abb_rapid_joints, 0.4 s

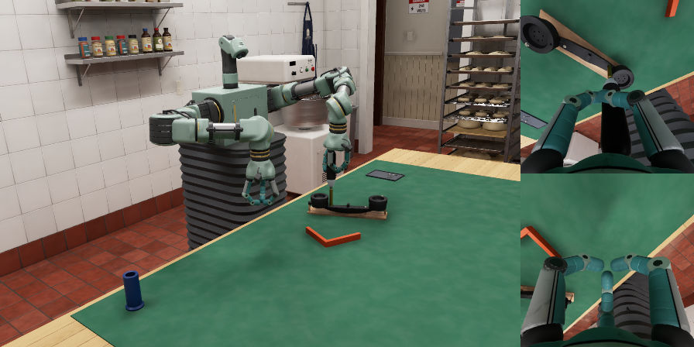R joints 101 61 -103 111 -118 103 12, 449 -333 140, -1 0 -100, -100 -9 1, 12, tips 0 -14 132, 12 7 133, -12 7 133. L joints 107 6 -111 78 -95 95 -57, 518 -3 171, -7 3 -100, -7 -100 -2, 28, tips 0 -8 137, -5 -16 143, -41 3 143. Torso joints 303. Base. Camera 1344 -1369 671, -62 72 -30, 76 64 -5
T_ROB_R: MoveAbsJ [101.4,60.7,-103.0,110.8,-118.1,103.1,11.7], vmax, fine, tool0;
T_ROB_R: g_MoveTo 11.6;
T_ROB_R: Set_thumb [0.0,-13.7,132.4];
T_ROB_R: Set_index [12.0,7.2,132.6];
T_ROB_R: Set_middle [-11.9,6.9,132.6];
T_ROB_L: MoveAbsJ [107.1,6.4,-110.5,78.1,-94.8,94.9,-56.9], vmax, fine, tool0;
T_ROB_L: g_MoveTo 28.2;
T_ROB_L: Set_thumb [0.0,-7.9,137.5];
T_ROB_L: Set_index [-4.6,-16.3,142.8];
T_ROB_L: Set_middle [-41.5,2.6,143.2];
Set_torso [302.6];
Set_base [0.0,0.0,0.0];

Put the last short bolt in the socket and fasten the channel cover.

T_ROB_R: Set_index [11.6,7.1,132.5];
T_ROB_R: Set_middle [-12.0,6.8,132.5];
T_ROB_L: MoveAbsJ [106.4,6.3,-110.7,78.2,-95.2,94.2,-56.3], vmax, fine, tool0;
T_ROB_L: g_MoveTo 13.3;
T_ROB_L: Set_thumb [0.0,-17.5,129.3];
T_ROB_L: Set_index [-26.9,15.4,114.4];
T_ROB_L: Set_middle [2.6,1.1,127.6];
